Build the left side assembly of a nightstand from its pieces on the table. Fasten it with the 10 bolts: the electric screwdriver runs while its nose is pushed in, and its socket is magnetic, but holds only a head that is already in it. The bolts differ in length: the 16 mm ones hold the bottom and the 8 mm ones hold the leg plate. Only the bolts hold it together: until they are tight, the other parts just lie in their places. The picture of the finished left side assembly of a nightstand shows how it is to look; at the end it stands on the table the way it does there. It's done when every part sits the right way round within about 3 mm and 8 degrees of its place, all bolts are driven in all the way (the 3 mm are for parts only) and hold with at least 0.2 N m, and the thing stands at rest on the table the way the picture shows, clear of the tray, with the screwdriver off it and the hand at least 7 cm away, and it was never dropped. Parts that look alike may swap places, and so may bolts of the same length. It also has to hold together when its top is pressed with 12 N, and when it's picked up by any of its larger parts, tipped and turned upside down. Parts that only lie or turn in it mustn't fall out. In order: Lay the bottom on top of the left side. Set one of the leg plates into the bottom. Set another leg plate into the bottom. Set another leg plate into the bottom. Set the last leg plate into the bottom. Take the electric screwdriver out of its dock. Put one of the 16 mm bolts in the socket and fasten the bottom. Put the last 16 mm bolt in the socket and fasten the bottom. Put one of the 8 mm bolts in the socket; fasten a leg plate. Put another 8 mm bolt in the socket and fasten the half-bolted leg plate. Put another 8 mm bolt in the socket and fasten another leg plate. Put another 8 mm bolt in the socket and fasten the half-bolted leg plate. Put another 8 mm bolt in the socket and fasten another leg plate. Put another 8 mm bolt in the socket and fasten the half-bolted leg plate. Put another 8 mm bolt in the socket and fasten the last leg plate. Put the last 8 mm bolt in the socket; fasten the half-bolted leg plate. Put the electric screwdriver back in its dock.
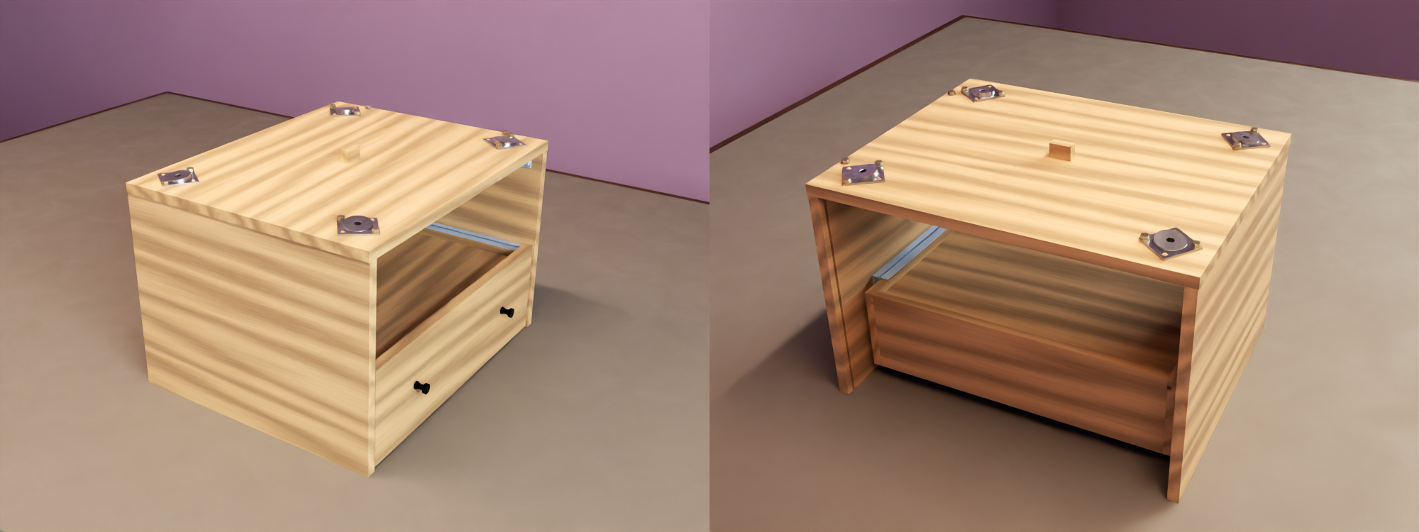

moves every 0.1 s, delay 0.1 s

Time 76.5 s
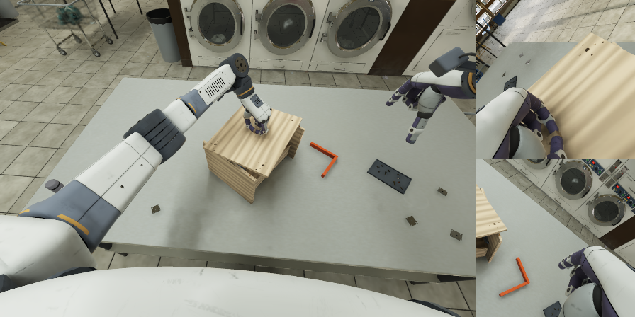C553 R594572333500600500508500600072t515488623i515605624m506544574r490540566l479539560e641563253 L518624372501600498420502559000t518462607i519445608m506455563r490457556l479458551e458577322

L500501500
hold
L500501499t503479485
L500501499
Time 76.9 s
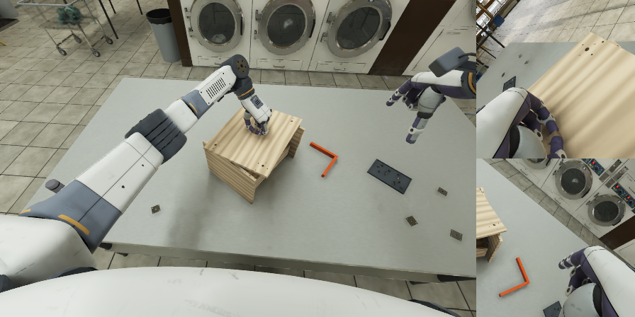C553 R594572333500600500508500600072t515488623i515605624m506544574r490540566l479539560e641563253 L518625372501600498420502560000t518462607i519445608m506455563r490457556l479458551e458577322

L500501500
L500500500
L500501500
hold
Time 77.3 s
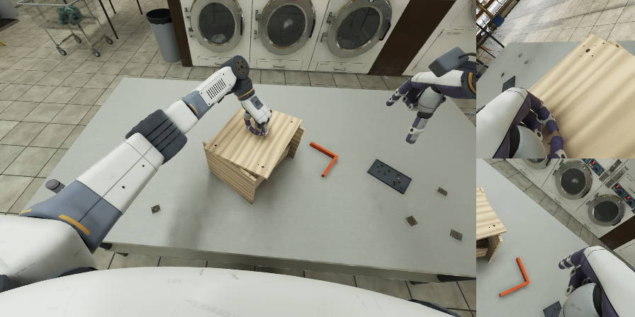C553 R594572333500600500508500600072t515488623i515605624m506544574r490540566l479539560e641563254 L518626372501600498420501560000t518462607i519445608m506455563r490457556l479458551e459577322

hold
hold
hold
hold
hold
hold
hold
hold
Lt502480485
Li504518486
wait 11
L500500500
L500497500
L500494500
